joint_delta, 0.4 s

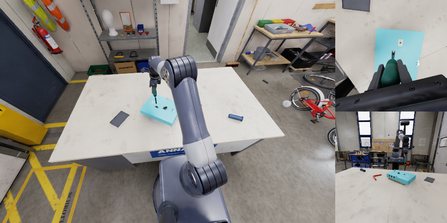R joints -15 54 53 8 69 113, 637 186 265, 2 14 -99, 98 -18 -1, 31. Torso joints 586. Base. Head -6 54. Camera 15 147 842, 58 -6 -81, -10 -99 0

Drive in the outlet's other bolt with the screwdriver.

R514507495506533254469 B500500500
